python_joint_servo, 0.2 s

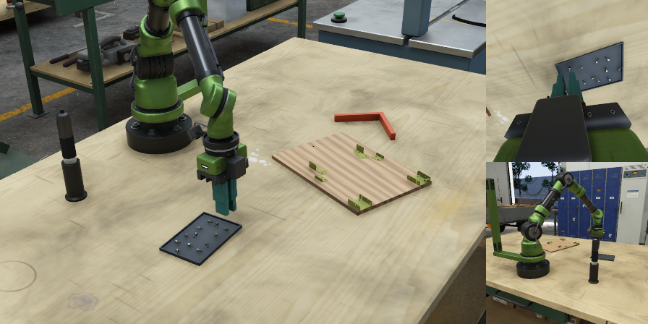R joints 33 33 3 99 -15 52 -39, 390 -225 817, 5 -1 -100, -8 -100 1, 11. Camera 1064 -1059 1503, -53 70 -48, 80 59 -2
arm.servo_j([0.568, 0.571, 0.049, 1.735, -0.258, 0.916, -0.681])
arm.gripper.move(0.011)

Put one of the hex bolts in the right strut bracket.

arm.servo_j([0.580, 0.569, 0.000, 1.725, -0.177, 0.839, -0.517])
